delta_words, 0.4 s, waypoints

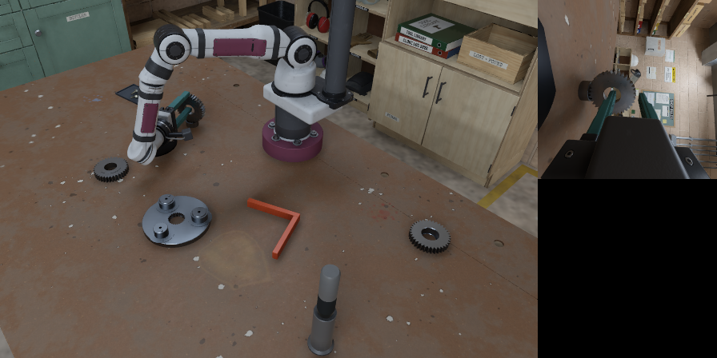R -235 674 1130, 32 0 95, 0 -100 0, 41. Camera 758, 0 65 76, 100 0 0

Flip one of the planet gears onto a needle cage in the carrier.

R right 1 away 4
